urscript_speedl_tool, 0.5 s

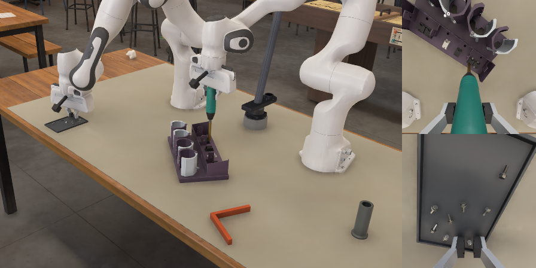R -507 869 1810, -1 100 0, -90 -1 44, 11. L 64 670 1605, 0 100 0, -72 0 70, 36. Camera 888, 2 46 89, 100 -4 0

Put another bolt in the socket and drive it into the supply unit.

speedl(in_tool([0.000, 0.000, 0.002, 0.00, 0.00, 0.00]), a=5) # right
rq_move(235) # right
speedl(in_tool([0.000, 0.000, 0.000, 0.00, 0.00, 0.00]), a=5) # left
rq_move(171) # left
